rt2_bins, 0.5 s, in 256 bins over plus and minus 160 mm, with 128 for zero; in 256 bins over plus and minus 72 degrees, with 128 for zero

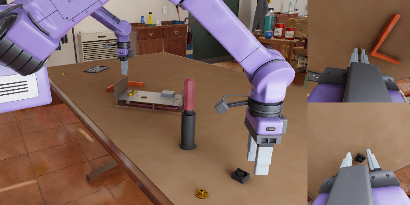R 486 -534 804, 0 0 -100, -56 -83 0, 46. L 591 378 811, 0 0 -100, -65 -76 0, 10. Base. Camera 10 -875 1155, 48 80 -35, 85 -52 -2

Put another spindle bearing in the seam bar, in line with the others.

0 128 128 128 128 128 128 129 128 44 136 129 128 170 255 128 128 128
